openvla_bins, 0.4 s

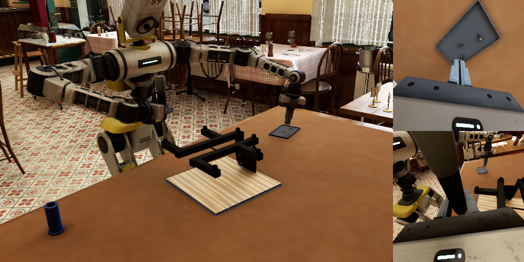R -108 -77 1348, 49 -9 87, 87 14 -48, 29. L 418 -43 1762, -11 93 35, 99 11 2, 2. Base. Camera 690, -4 -93 -37

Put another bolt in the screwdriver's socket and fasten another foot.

128 129 128 128 128 128 0 117 125 113 118 177 159 1 128 128 128
